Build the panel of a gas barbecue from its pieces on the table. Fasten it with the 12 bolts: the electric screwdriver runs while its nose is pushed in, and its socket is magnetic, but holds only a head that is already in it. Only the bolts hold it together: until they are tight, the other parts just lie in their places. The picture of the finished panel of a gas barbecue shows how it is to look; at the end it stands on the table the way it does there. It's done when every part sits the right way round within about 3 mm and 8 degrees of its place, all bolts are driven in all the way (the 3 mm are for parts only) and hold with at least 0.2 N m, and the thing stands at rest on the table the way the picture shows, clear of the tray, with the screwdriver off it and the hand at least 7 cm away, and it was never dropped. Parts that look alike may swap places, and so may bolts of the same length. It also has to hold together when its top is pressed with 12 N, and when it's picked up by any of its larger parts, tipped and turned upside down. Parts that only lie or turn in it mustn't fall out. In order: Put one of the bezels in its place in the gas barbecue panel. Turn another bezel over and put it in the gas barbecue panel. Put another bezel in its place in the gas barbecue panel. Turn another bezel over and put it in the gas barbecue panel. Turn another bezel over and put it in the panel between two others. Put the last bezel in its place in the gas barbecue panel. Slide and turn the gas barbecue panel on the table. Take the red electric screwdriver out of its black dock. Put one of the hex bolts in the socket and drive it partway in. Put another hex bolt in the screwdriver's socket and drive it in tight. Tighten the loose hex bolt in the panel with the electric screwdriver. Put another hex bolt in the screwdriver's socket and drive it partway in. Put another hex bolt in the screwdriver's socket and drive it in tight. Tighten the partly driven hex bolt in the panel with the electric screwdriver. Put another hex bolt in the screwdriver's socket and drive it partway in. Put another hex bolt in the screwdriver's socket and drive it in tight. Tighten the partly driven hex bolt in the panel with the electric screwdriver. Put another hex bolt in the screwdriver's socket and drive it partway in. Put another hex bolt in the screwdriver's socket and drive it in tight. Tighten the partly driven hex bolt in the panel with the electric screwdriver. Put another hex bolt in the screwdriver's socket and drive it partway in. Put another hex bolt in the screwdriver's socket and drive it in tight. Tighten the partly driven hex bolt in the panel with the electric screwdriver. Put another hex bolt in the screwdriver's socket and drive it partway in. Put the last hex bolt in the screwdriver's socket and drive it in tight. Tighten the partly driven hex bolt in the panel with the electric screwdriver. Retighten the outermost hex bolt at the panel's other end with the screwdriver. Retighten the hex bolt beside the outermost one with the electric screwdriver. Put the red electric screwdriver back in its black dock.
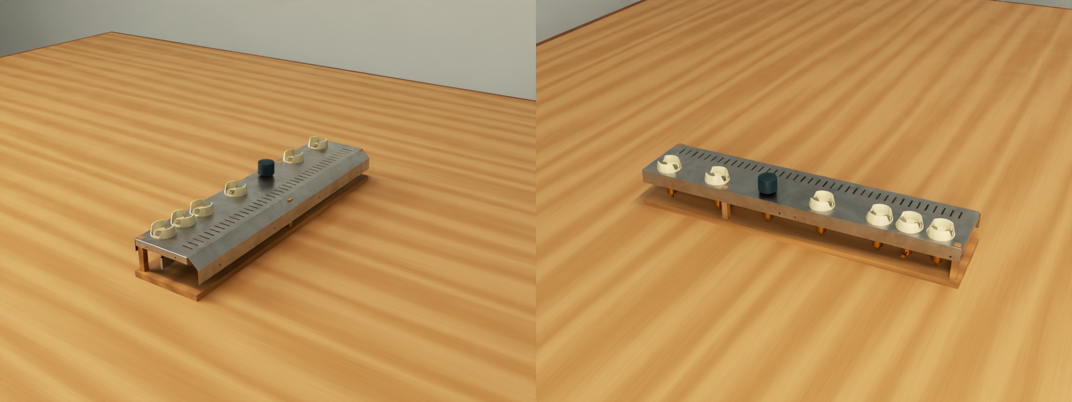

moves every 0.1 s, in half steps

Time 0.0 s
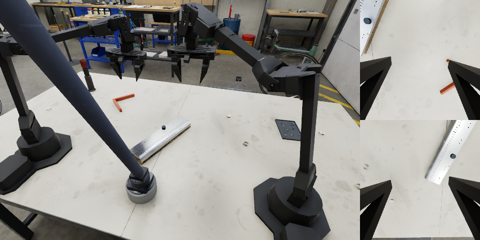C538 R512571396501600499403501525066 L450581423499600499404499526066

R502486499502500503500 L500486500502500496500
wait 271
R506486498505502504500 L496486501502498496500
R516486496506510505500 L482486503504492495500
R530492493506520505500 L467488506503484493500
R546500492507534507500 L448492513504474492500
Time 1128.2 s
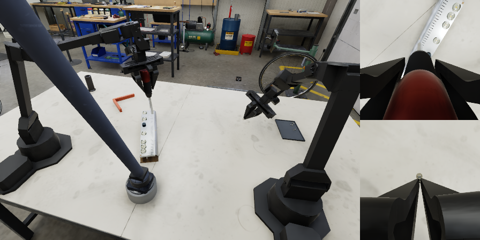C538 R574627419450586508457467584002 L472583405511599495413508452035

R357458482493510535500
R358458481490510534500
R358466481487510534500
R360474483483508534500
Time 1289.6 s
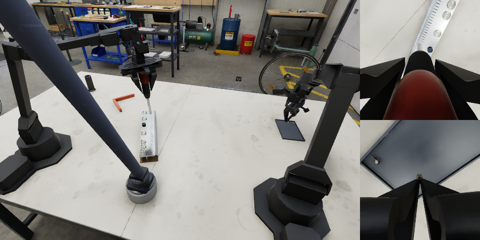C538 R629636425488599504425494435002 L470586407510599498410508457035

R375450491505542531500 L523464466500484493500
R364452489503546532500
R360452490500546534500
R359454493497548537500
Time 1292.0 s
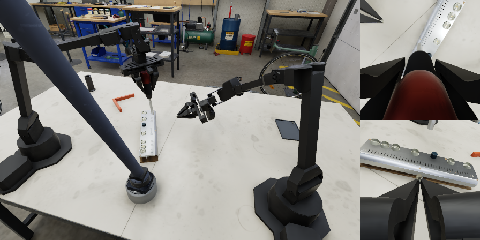C538 R497616409410543491480478596002 L472584404511599498412509453035

R378472492453518517500
R388478492462514515500
R404484493474510511500
R423488496484506509500
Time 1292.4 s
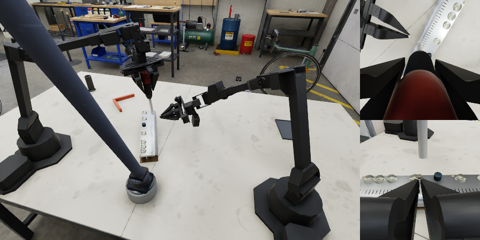C538 R481615407407535489488500599002 L472584404511599498412509453035

R444490501
R460490506
R474488509
hold
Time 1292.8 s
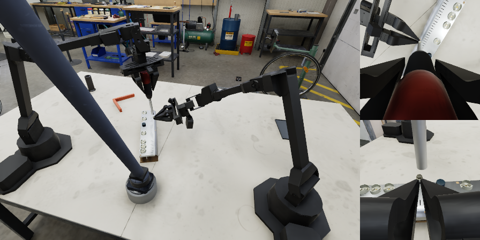C538 R475616406407534489489502599002 L472584404511599498412509453035

hold
R492482506
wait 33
R494476505
R492460503505500506500 L500476500503500493500
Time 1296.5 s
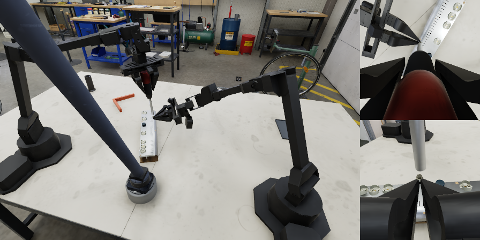C538 R475616407407534489489502599002 L472584404511599498412509453035

R492448503507500507500 L498474501
R492444503
R492442503
R494442505
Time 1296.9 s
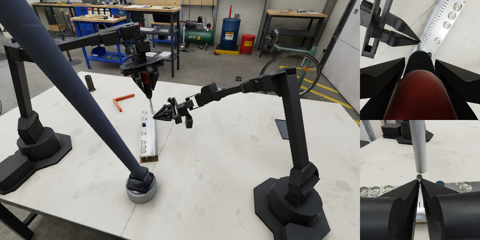C538 R475616407407534489489502599002 L472584404511599498412509453035

R494444505
R495442506
R495442506
L497474500501498494500
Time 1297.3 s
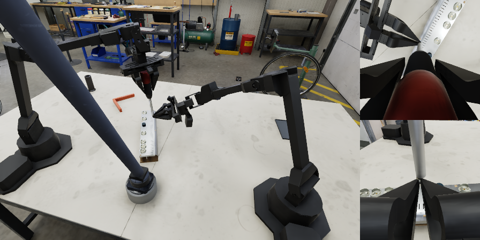C538 R475614407407534489489502599002 L472584404511599498412509453035

L499474498501500494500
L498474497500506493500
L502474496
R495446506509500509500 L503474498500494490500
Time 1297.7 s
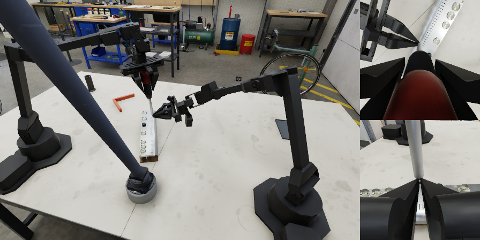C538 R475614407407534489489502599002 L472584403511599498411509455035

L503474500499478491500
L502474503500468493500
L500474503500470493500
R494446505 L497474502501484494500
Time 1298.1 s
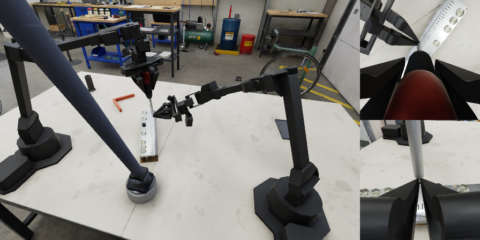C538 R475614407407534489489502599002 L472584404511599498420508441035

L496476501504502495500
L494476499504520495500
L495476496504532495500
L498474497504536492500
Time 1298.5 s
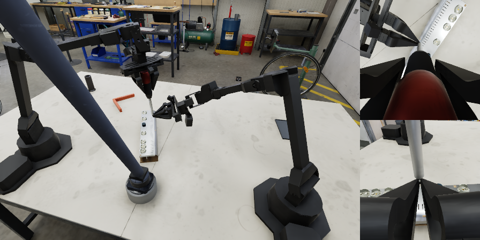C538 R475613407407534489489502599002 L472584404511599498414509450035

R494446505 L500476497503526490500
L503476500501504492500
R495448504509500509500 L504476502501482492500
L500476503500466493500
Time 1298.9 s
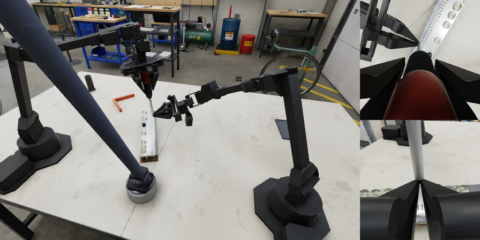C538 R475613407407534489489502599001 L472584404511599498413509452035

L497478502501470494500
R492448503 L494478502502494496500
R492446503 L493478500504518495500
R491444501 L494478499504536495500
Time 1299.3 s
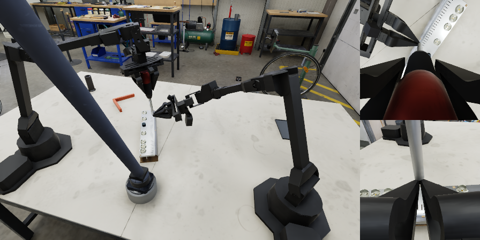C538 R475613407407534489489502599001 L472584404511599499414509450035

R491442501508500511500 L497480500505538494500
R491440501 L497480500504530495500
R491438501 L497480500501512494500
L497482500499486496500
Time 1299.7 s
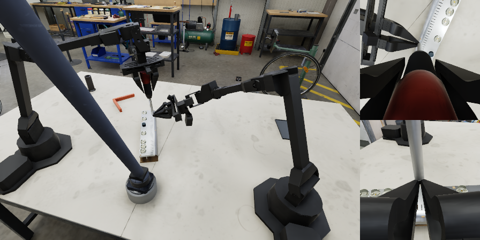C538 R475613407407534489489501599002 L472584404511599498408510463035

L497480500496462495500
L497480500494442495500
L498480501494446495500
L498480501496468495500
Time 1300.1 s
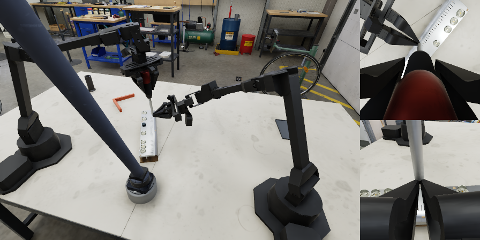C538 R474613407407534489489501599001 L472584404511599498422508438035

L498480501499494496500
hold
R494442502507500510500
R495448504 L498476501501502494500
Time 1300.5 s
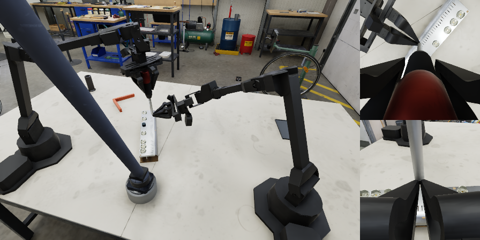C538 R474613407406534489489501599001 L472584404511599498422507438035

R498454504507500507500 L498474501501500492500
hold
hold
hold
